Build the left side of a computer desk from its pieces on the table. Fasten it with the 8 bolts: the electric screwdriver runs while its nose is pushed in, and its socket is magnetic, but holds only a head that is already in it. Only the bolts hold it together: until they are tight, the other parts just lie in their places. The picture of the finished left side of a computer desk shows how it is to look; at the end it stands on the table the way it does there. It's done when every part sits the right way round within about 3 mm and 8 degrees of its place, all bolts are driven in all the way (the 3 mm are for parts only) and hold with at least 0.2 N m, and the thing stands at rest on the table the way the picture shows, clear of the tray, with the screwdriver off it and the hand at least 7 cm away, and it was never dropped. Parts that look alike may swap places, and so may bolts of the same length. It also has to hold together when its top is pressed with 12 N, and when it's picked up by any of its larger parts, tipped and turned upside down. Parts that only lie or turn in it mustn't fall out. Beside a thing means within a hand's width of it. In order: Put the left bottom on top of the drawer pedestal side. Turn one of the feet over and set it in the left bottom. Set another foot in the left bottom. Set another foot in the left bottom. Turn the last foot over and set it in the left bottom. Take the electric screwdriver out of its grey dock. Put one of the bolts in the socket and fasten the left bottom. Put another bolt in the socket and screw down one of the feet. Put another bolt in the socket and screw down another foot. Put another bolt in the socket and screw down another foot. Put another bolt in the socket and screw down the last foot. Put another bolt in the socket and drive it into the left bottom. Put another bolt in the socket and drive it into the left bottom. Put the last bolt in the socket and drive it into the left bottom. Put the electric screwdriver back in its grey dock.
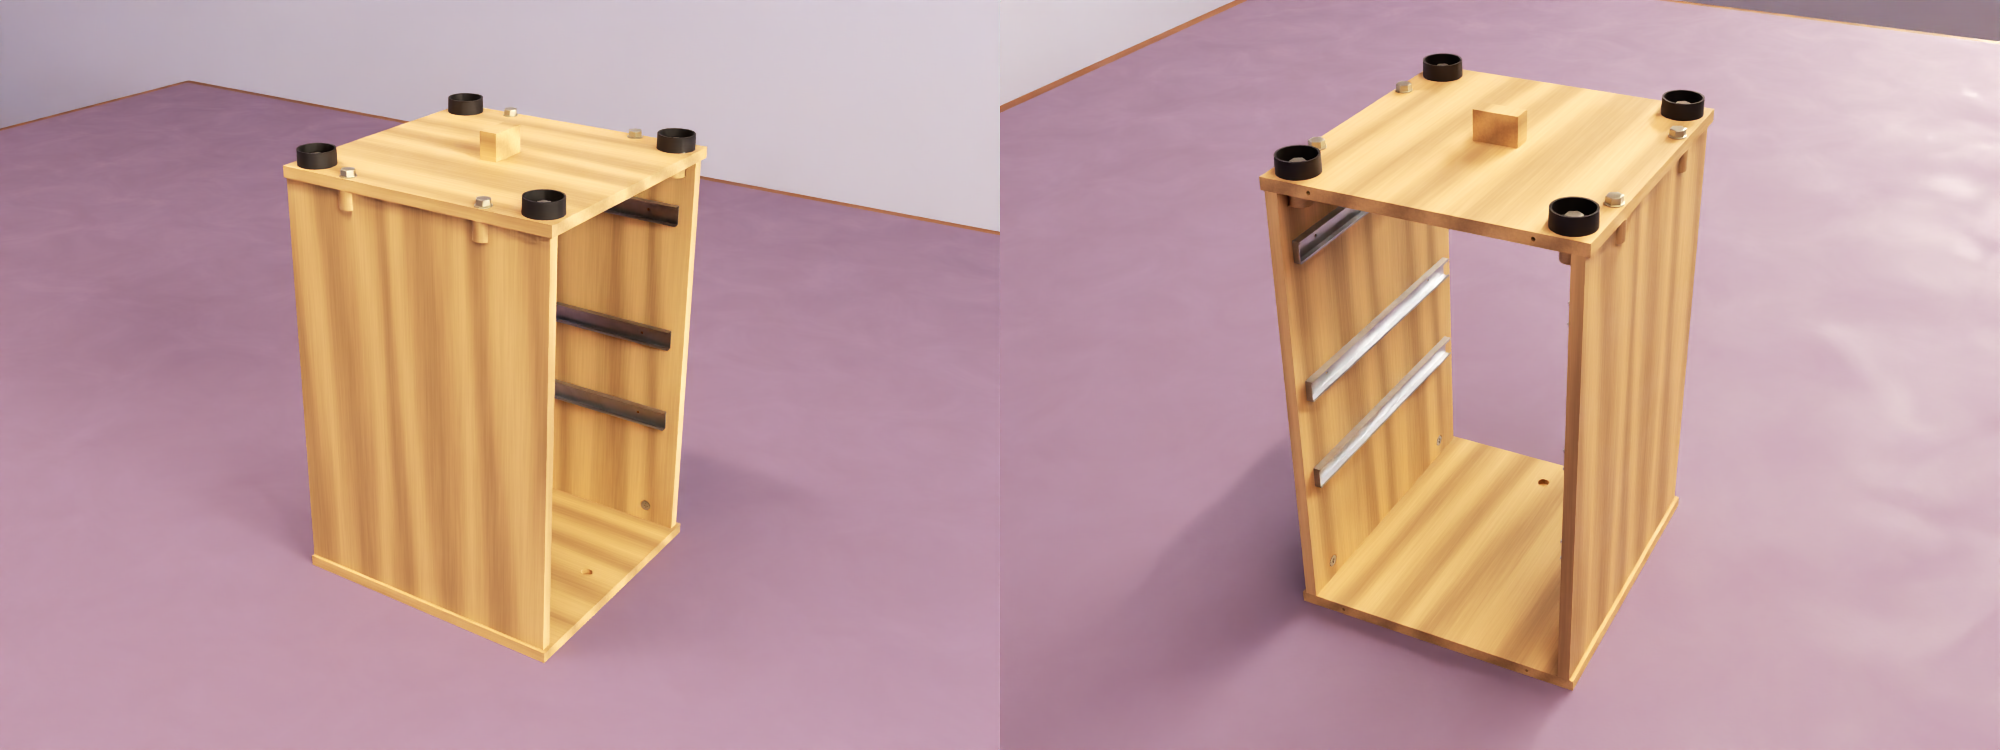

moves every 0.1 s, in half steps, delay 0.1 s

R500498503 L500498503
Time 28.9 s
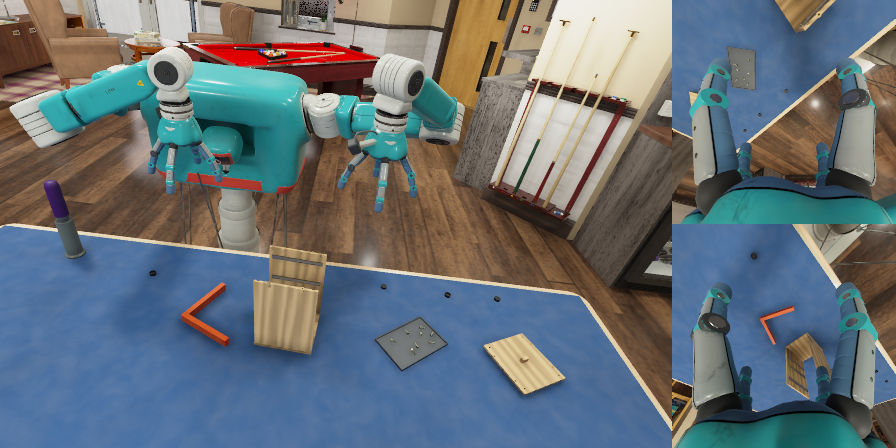C533 R430598433500600500600500494126t500427623i572500623m500572623r428500623e365575436 L532588417500600500400500506126t500573623i573500623m500427623r427500623e572566468

hold
L501496502
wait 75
R501494502 L500494503
R501486502 L500486503
R500470503e500472503 L500470503e498474501
R500454503e496452505 L500454503e501454504
R500444503e496440505 L500444503e501442504
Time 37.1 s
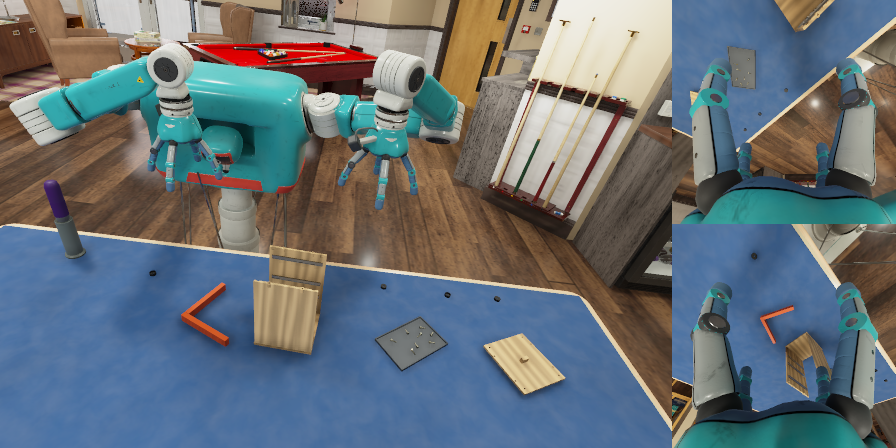C533 R430594433500600500600500494126t500427623i572500623m500572623r428500623e365569436 L532583417500600500400500506126t500573623i573500623m500427623r427500623e571561468

R500442503e498440504 L500442503e501442502
R500442500e498444504 L500442500e500444500
R500448500e500450503 L500448500e502452499
R501462502 L501462502e502464499
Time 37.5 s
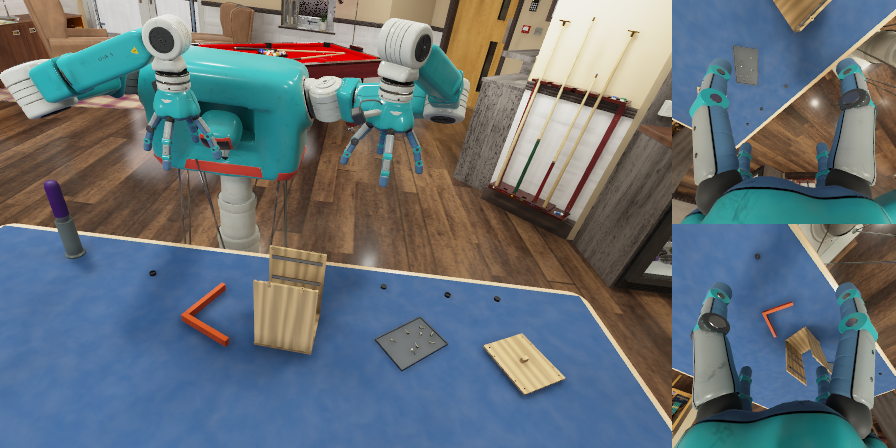C533 R430582433500600500600500494126t500427623i572500623m500572623r428500623e364557437 L532571417500600500400500506126t500573623i573500623m500427623r427500623e571549469

R501480502 L501480502
hold
hold
hold
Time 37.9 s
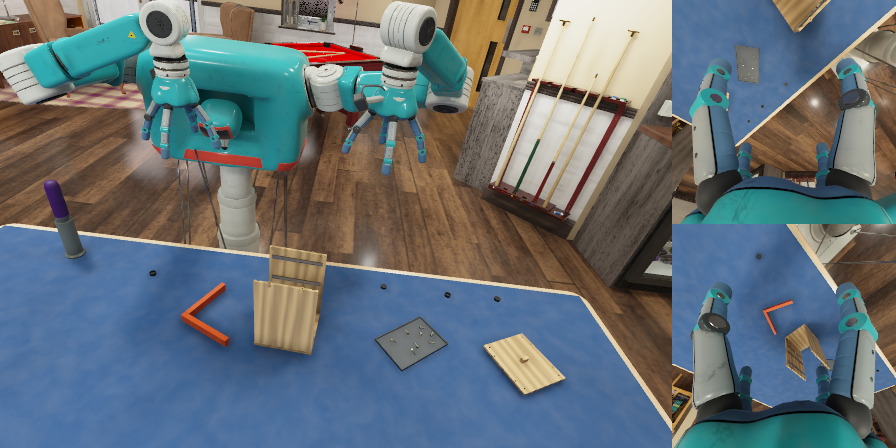C533 R430579433500600500600500494126t500427623i572500623m500572623r428500623e364555437 L532569417500600500400500506126t500573623i573500623m500427623r427500623e571547469

R500494503
hold
hold
hold
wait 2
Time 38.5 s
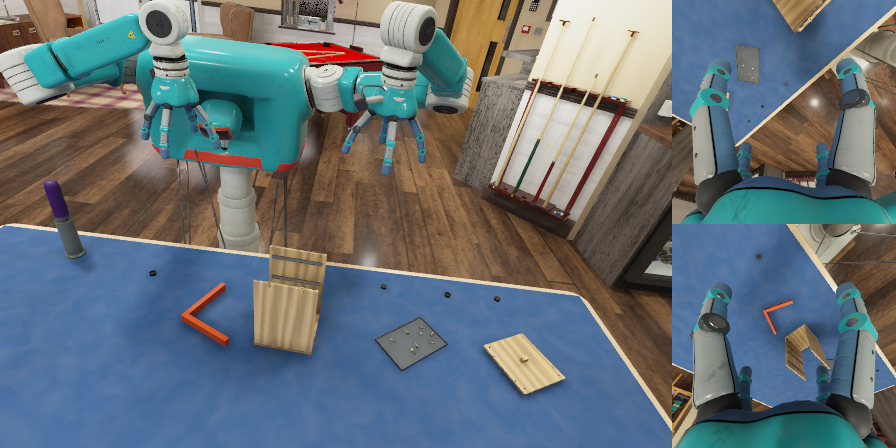C533 R430579433500600500600500494126t500427623i572500623m500572623r428500623e364555437 L532568417500600500400500506126t500573623i573500623m500427623r427500623e571547469

B500500502
R503496500 L503496505 B500500507
R508496501500496500500 L511496512500496500500 B500500514
R517496503500494500500 L521496522500494500500 B500500523
R522496504500494500500 L525496529500494500500 B500501529
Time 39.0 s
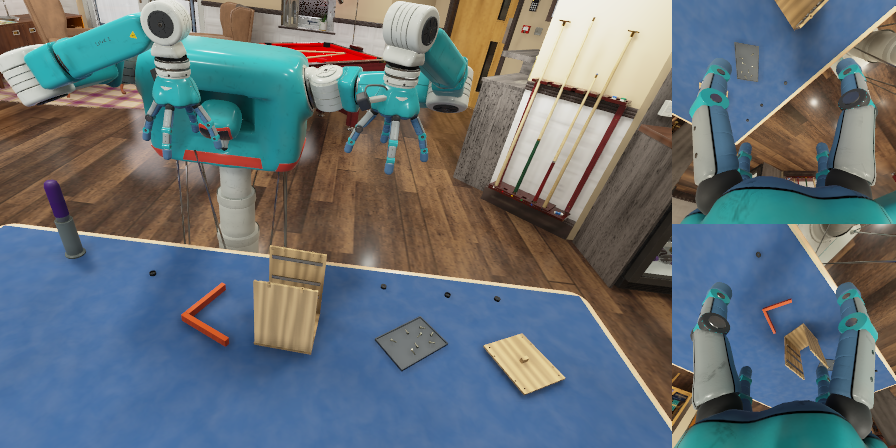C533 R433578433500600500600500498126t500427623i572500623m500572623r428500623e368554435 L536568420500600501400500502126t500573623i573500623m500427623r427500623e574546476

R522498504500494500500 L524496527500494500500 B500502535
R521498502500494500500 L521498522500494500500 B500503541
R523498501500494500500 L522498521500494500500 B500504548
R523496505498494501500 L522496524500494500500 B500506552
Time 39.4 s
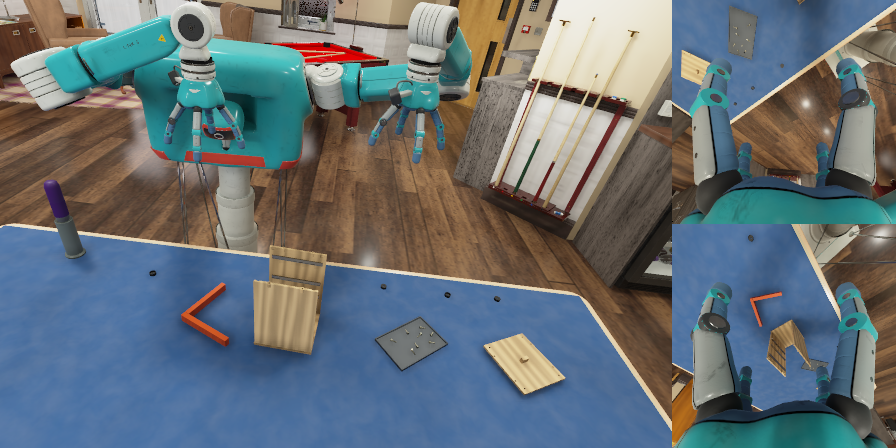C533 R446578434500600500599500513126t500427623i572500623m500572623r428500623e382554428 L549568438500600500401500486126t500573623i573500623m500427623r427500623e578545501

R522496507 L520496525 B500508557
R519496506499496498500 L518496522500496500500 B500509561
R519498506502494499500 L518498522500494500500 B501511566
R520498508500494500500 L516498523 B501513571
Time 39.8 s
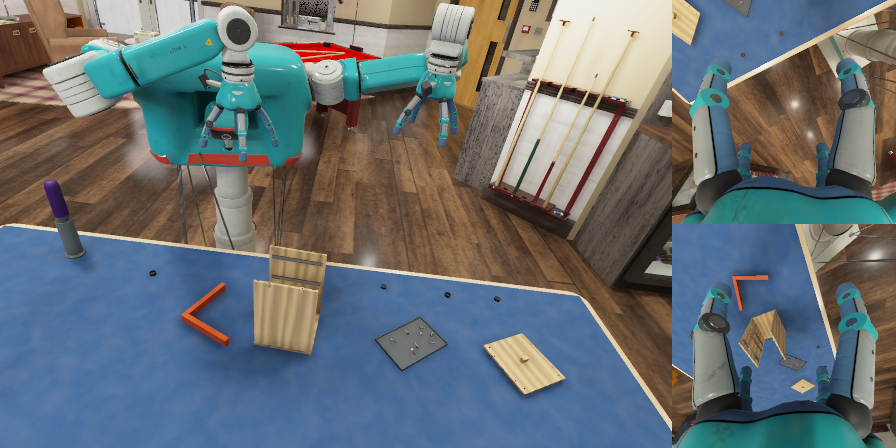C533 R461578437500600500595500531126t500427623i572500623m500572623r428500623e397553423 L562568460500600501405500469126t500573623i573500623m500427623r427500623e578543525

R520496508 L516496523500496500500 B502516573
R516496508499498498500 L513496518 B502518574
R514498510 L510496515500498500500 B503520577
R513498508500498500500 L509498516500498500500 B504523579
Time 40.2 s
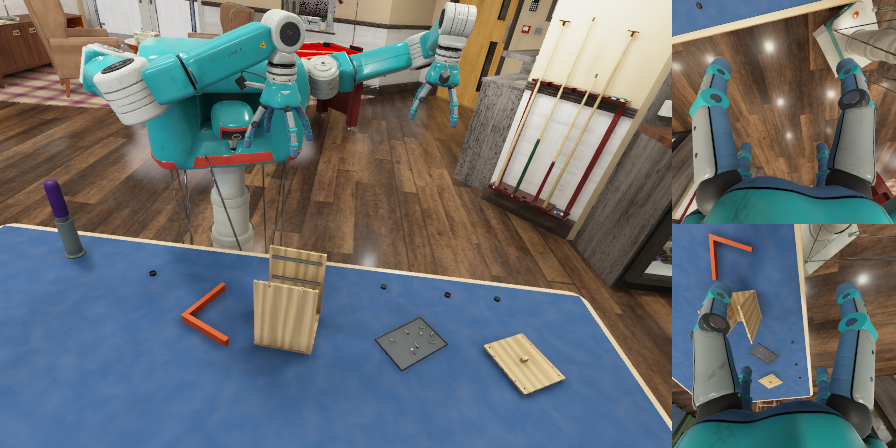C533 R483578449500600500582500557126t500427623i572500623m500572623r428500623e427552418 L574568499500600500417500443126t500573623i573500623m500427623r427500623e566540571

R514498510 L510498517 B504524578
R507496507 L507498507 B504527573
R502496503 L506496498 B504529574
R505498504 L508496501 B504531574
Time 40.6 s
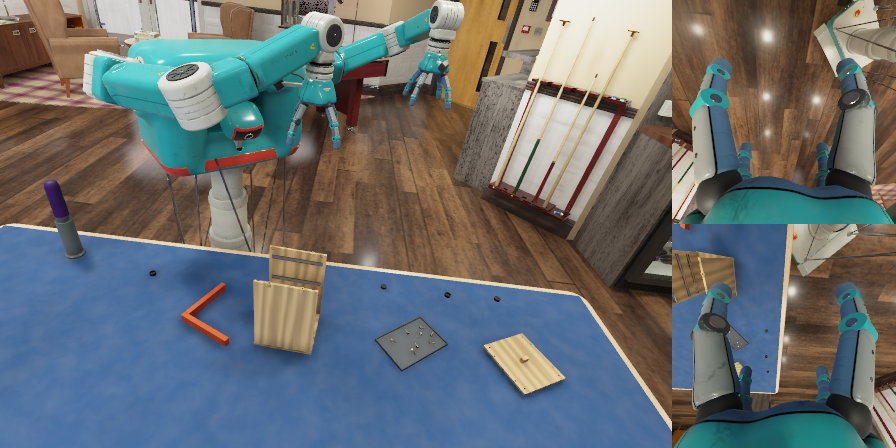C533 R501578464500600500564500577126t500427623i572500623m500572623r428500623e454552420 L574568537500600500436500423126t500573623i573500623m500427623r427500623e545539603

R506498505500502500500 L511498502500502500500 B504534566
R503496500500504500500 L510498493500504500500e507500493 B503536562
R499496498500504500500 L509496489 B502539559
R499498498500504500500 L511496492499504498500 B502541554
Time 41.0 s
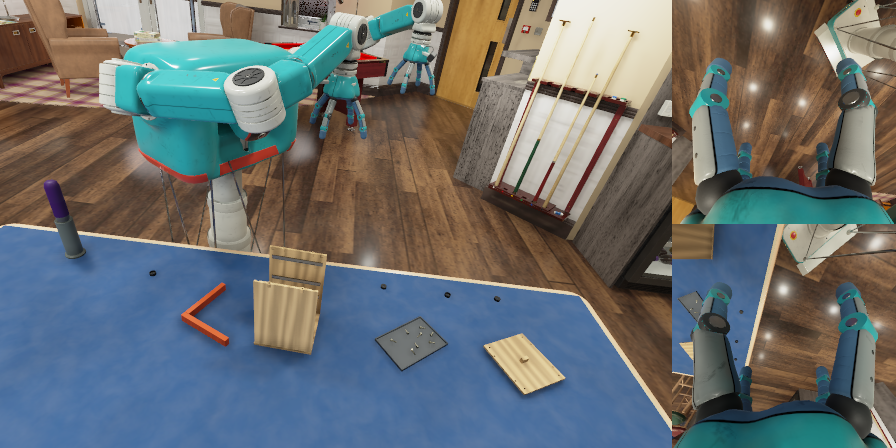C533 R512578479500600500546500589126t500427623i572500623m500572623r428500623e473551424 L568568566499600500454500411126t500573623i573500623m500427623r427500623e528540620

R502498499500504500500 L514498495500504500500 B502543551
L513498494500504500500 B501545548
R500496500500504500500 L510496493 B501547544
R500496500 L511496495500504500500 B501550538
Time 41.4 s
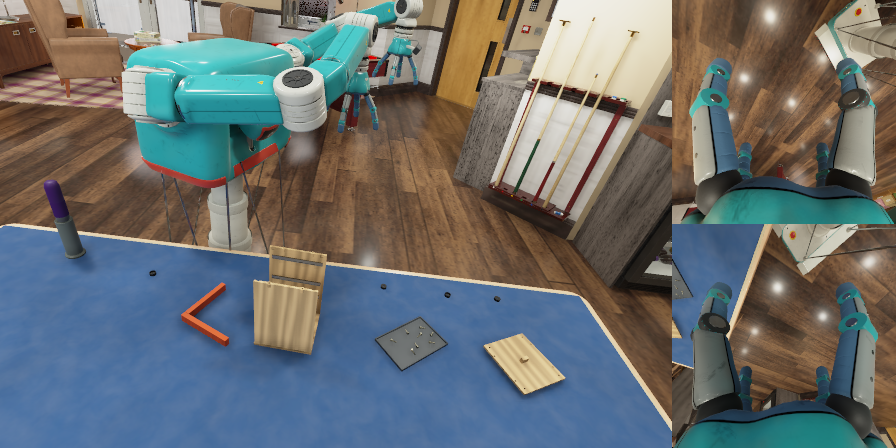C533 R520578496500600500527500596126t500427623i572500623m500572623r428500623e496551435 L557568592500600500473500404126t500573623i573500623m500427623r427500623e503541636

R500498497500504500500 L516496491500504500500 B500552532
R501498494500504500500 L516498488500504500500 B499553527
R499496491500506500500 L515496487502504499500 B498555522
R499496491500506500500 L516496488502506499500 B498557514
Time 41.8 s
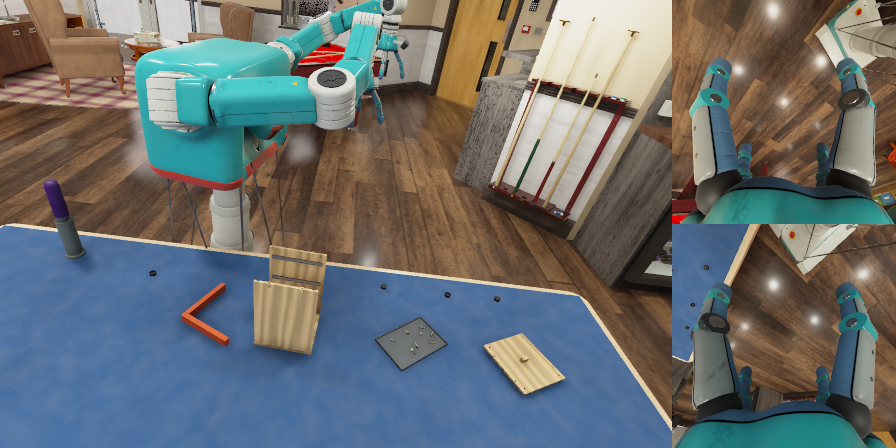C533 R523578506500600500515500599126t500427623i572500623m500572623r428500623e508551441 L549568607500600500485500401126t500573623i573500623m500427623r427500623e491543641

R499498491500506500500 L517498486500506500500 B497558512
R497498495 L513498491500504500500 B497559506
R499496491500504500500 L514498488500504500500 B496560503
L509494489500504500500 B496560500
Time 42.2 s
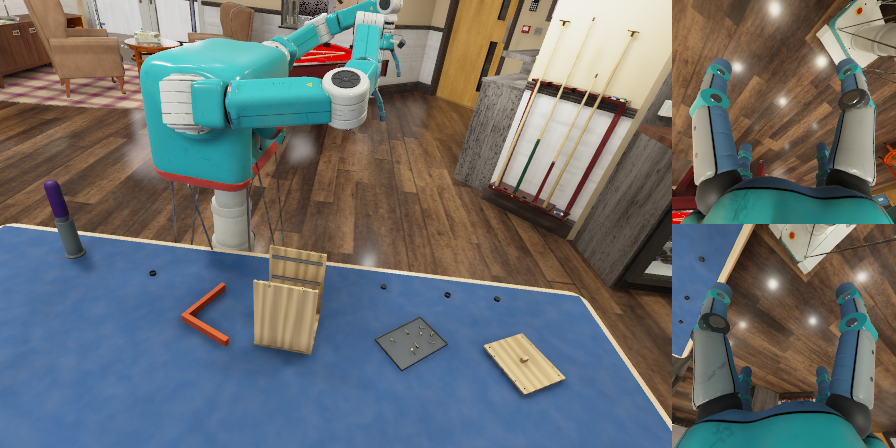C533 R525579509500600500513500599126t500427623i572500623m500572623r428500623e512552443 L548568610500600500487500401126t500573623i573500623m500427623r427500623e490544642

R495496493502504499500 L507496490500504500500 B498560498
R497498495 L505498494 B506560497
R501498494500502500500 L510500493500504500500 B518561486
R508500484498504501500 L526500482500506500500 B529560481
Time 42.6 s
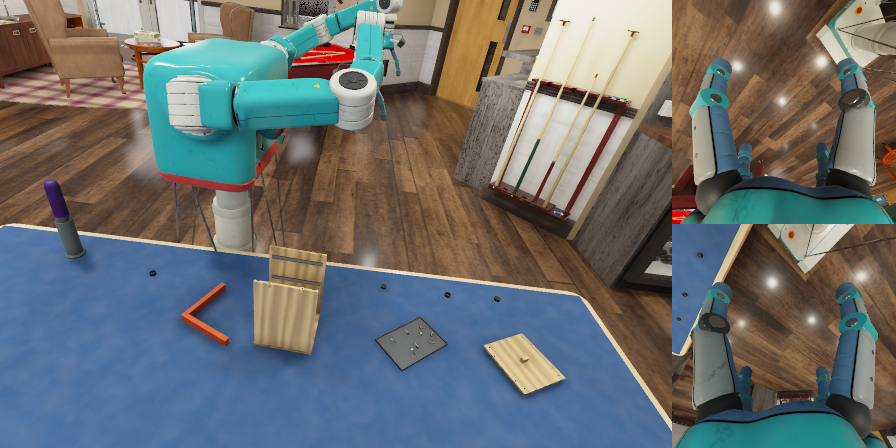C533 R527578510501600500512500599126t500427623i572500623m500572623r428500623e520552443 L549568611500600500488500401126t500573623i573500623m500427623r427500623e495545641

R511502480500506503500 L530500476 B538559479
R505500487501504502500 L517498483500502500500 B546558479
R495494493 L501496492500502500500 B554557478
R497496495 L501496494 B559556478
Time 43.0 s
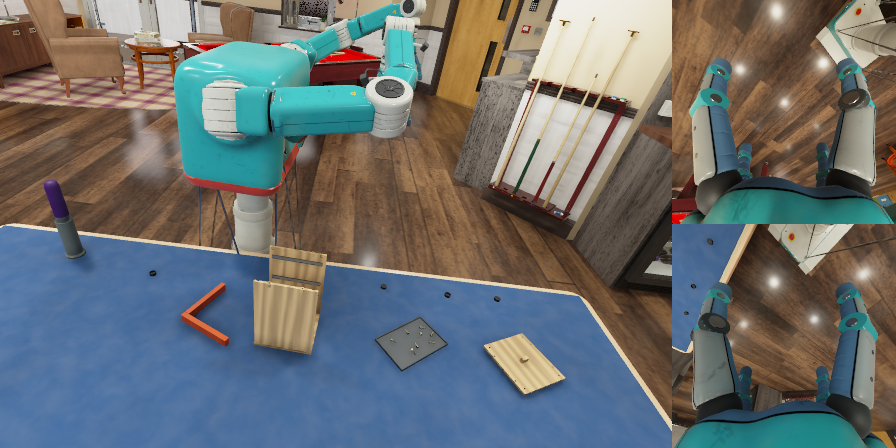C533 R548579505500600500515500599126t500427623i572500623m500572623r428500623e542553438 L573568605500600500485500401126t500573623i573500623m500427623r427500623e520546637

R501498494 L503496493 B562555478
R503498493 L503498493 B561554478
L497496495 B558553478
R490494497 L492494496 B554552477
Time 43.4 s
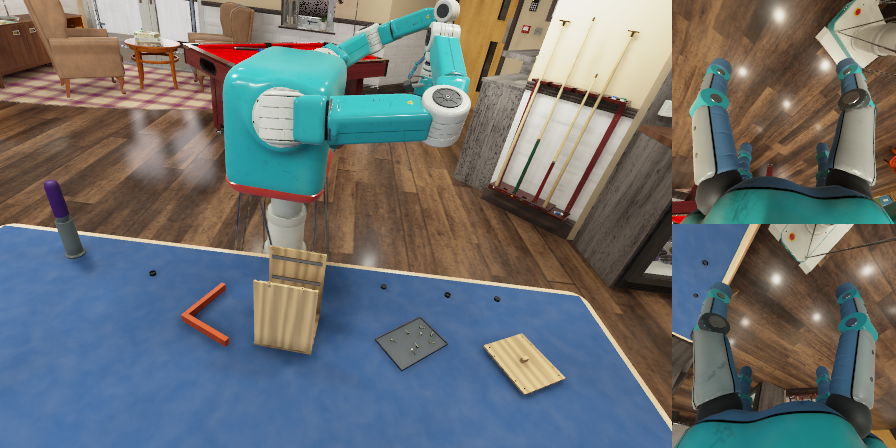C533 R576579500500600500515500599126t500427623i572500623m500572623r428500623e569553434 L601568601500600500485500401126t500573623i573500623m500427623r427500623e547546633

R494496495 L495496493 B547551477
R497498492500502500500 L498498494 B538551477
L497496495 B526550477
R490494497 L490494497 B515550476
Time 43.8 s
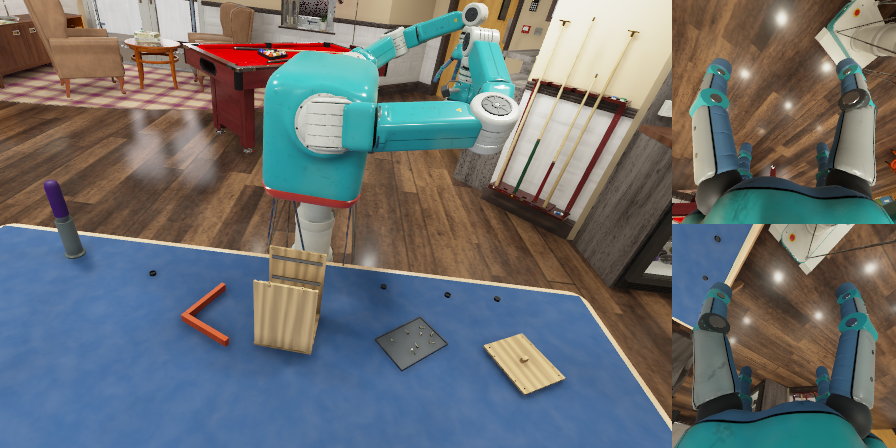C533 R595579497499600500515500599126t500427623i572500623m500572623r428500623e587553431 L621568598499600500485500401126t500573623i573500623m500427623r427500623e565546631

R490494497 L490494497 B504550474
R494496495 L497496492500502500500 B498550470
R497498490 B496549481
R499498506500496500500 L486498512500496500500 B495547495
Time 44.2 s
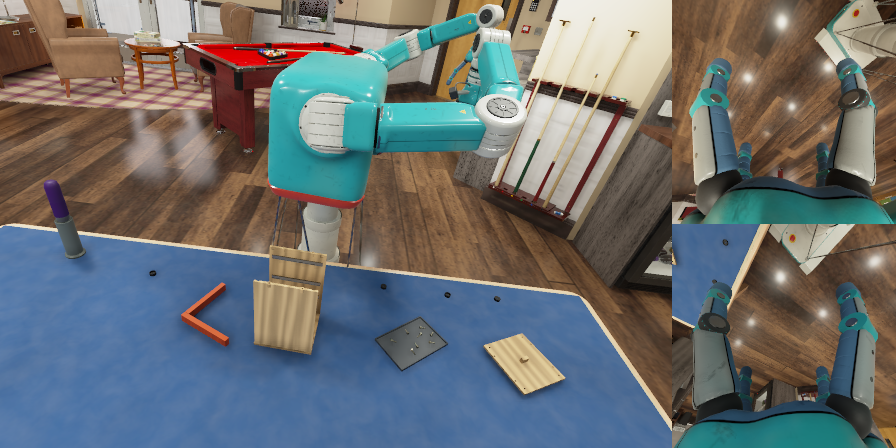C533 R596578491500600500522500597126t500427623i572500623m500572623r428500623e583553425 L629568589500600500478500403126t500573623i573500623m500427623r427500623e577547626

R495496521 L475498527 B496547484
R491496501499500498500 L490496500499500498500 B496546473
R495498476500506500500 L512496469500506500500 B496546460
R499500461500510500500 L529500450501510502500 B494545450
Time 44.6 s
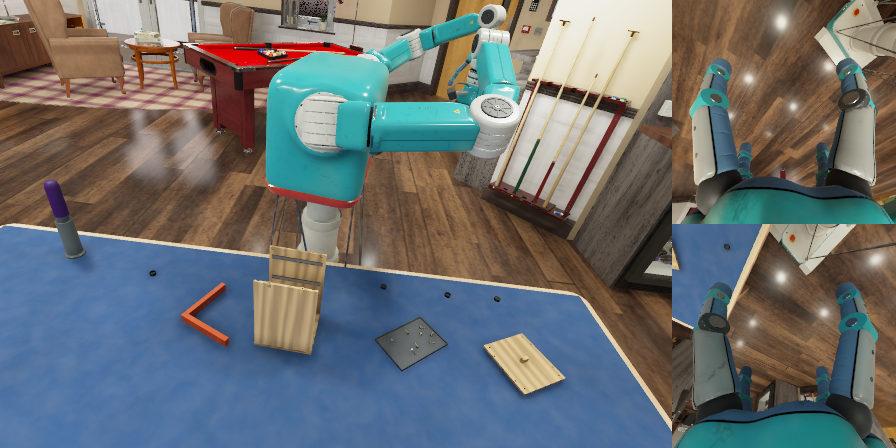C533 R595578487500600500527500596126t500427623i572500623m500572623r428500623e577553420 L632568583500600499473499404126t500573623i573500623m500427623r427500623e585547622

R495498469500508500500 L523498457502508499500e531498471 B493544449
R490494485 L504496478 B493541459
R490496500500498500500 L488492504499498498500 B494537460
R491496494500500500500 L492496496498500501500 B494536445
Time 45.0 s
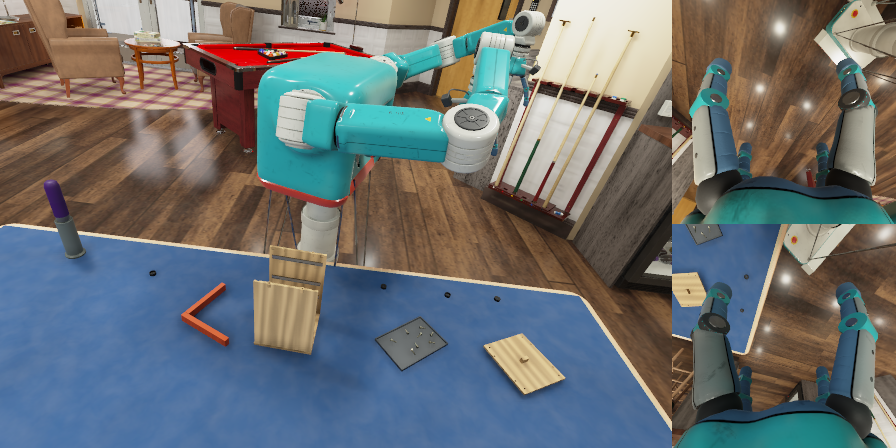C533 R589578469500600500547500588126t500427623i572500623m500572623r428500623e560554408 L646568555500600500453500412126t500573623i573500623m500427623r427500623e607546605

R490498475500506500500 L503498466500504500500 B494534436
R487498468500508500500 L504498450502508499500 B494532432
R485498479 L499496467 B494530433
R487496492500502500500 L494496485500502500500 B495526433
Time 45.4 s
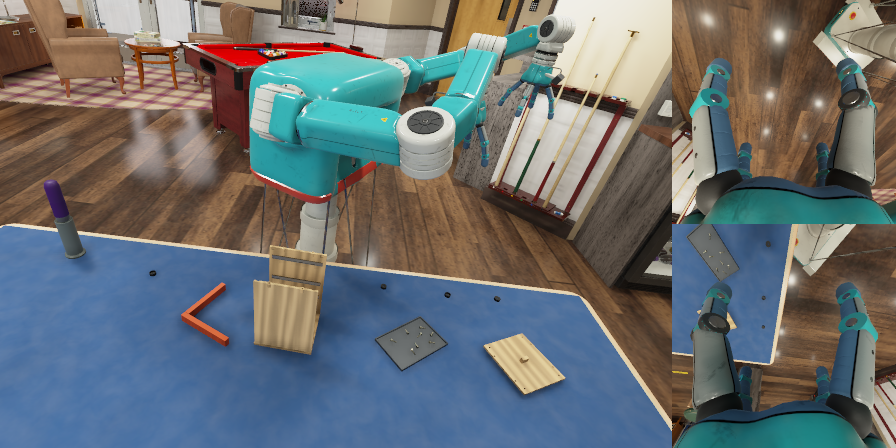C533 R578579453500600500565500576126t500427623i572500623m500572623r428500623e541555399 L652568525500600500435500424126t500573623i573500623m500427623r427500623e625547584

R489496491 L491496487 B496523431
R487498485500502500500 L492498479500502500500 B497521423
R482498481500504500500 L491498470500504500500 B497519417
R480496485500504500500 L488496472500504500500e501494477 B498516416
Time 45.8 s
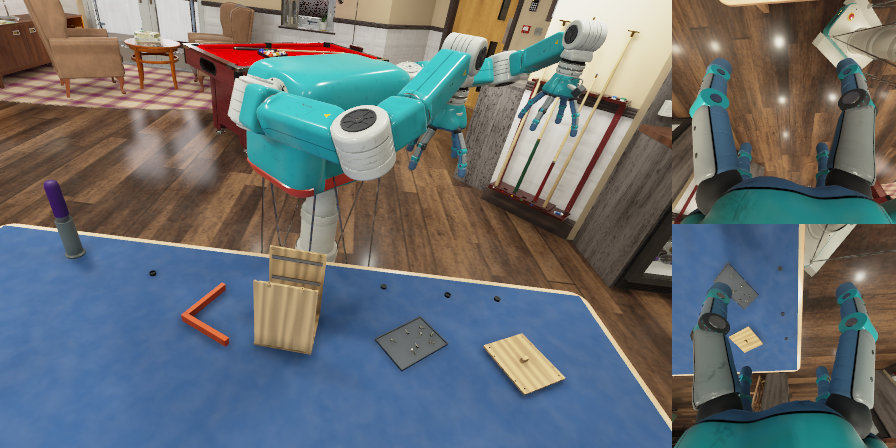C533 R560579438501600500583500556126t500427623i572500623m500572623r428500623e507556394 L651568487500600501417500444126t500573623i573500623m500427623r427500623e644547546

R482496488 L486496480 B498512419
R487498495 L489498491 B499509418
R487498495 L487498495 B500507418
R488496494 L488496496 B500504418
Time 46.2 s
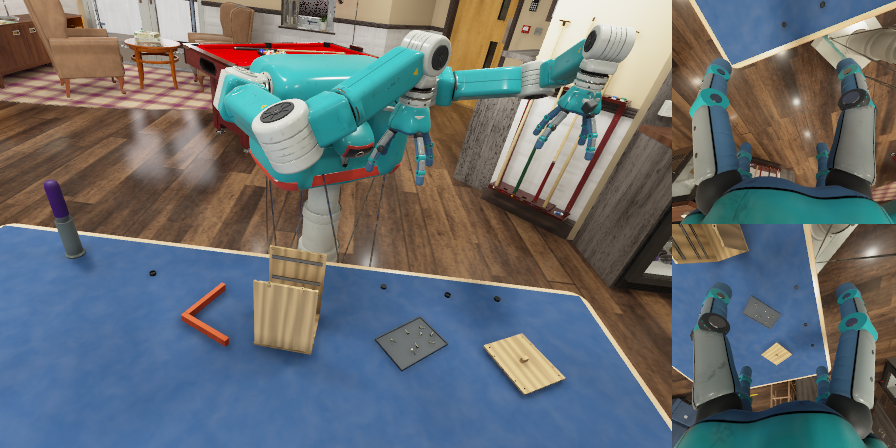C533 R539579428500600500594500533126t500427623i572500623m500572623r428500623e478557398 L640568452500600501406500467126t500573623i573500623m500427623r427500623e650546512

R489496495 L488496496 B501501420
R493496500 L492496503 B502498425
R497498500500498500500 L496498508 B503496428
L498498511498498501500 B502494432
